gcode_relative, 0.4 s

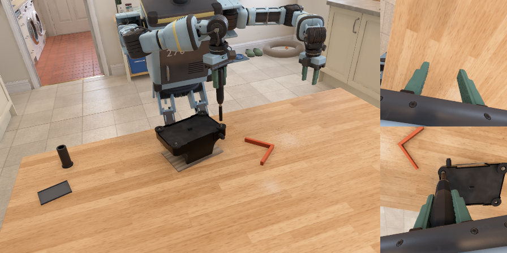R 539 4 1084, 0 1 -100, 39 -92 -1, 29. L 418 500 952, 0 1 -100, 98 18 0, 51. Base. Camera 1506 -374 1550, -82 21 -53, 29 95 -7

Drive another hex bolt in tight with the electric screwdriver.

T1 G91 G1 X0.0 Y0.0 Z0.0 A0.0 B0.0 C0.0 S0.2
